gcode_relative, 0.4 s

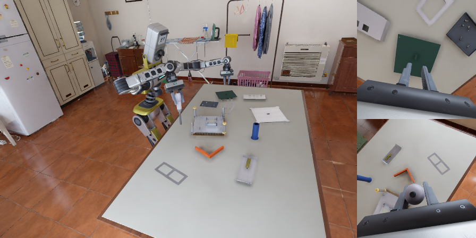R 434 -290 327, 46 -33 -82, -57 -82 0, 35. L 447 514 134, 3 -5 -100, -83 -56 1, 26. Base. Camera 1033 -1212 873, -48 71 -52, 86 51 -9

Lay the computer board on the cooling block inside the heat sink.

T1 G91 G1 X0.0 Y0.0 Z0.0 A0.0 B0.0 C0.0 S14.5
T2 G91 G1 X-1.1 Y0.4 Z-34.3
